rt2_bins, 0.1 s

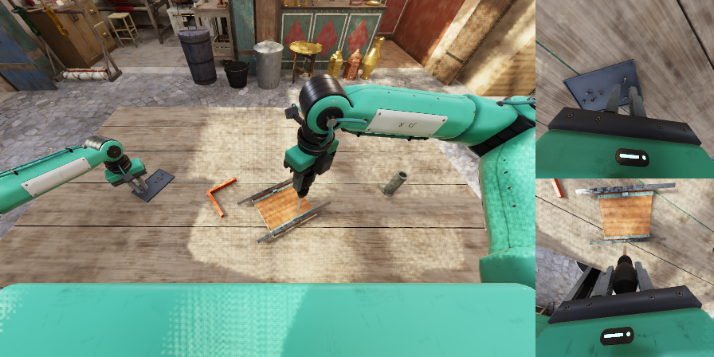R 412 -91 270, -1 -1 -100, 59 -81 0, 38. L 554 503 38, -1 -1 -100, -57 82 -1, 17. Base. Head 0 52. Camera 130 2 645, 61 0 -79, 0 -100 0

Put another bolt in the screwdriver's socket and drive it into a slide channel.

0 128 128 128 128 128 128 190 128 128 128 128 128 128 215 128 128 128 128 128
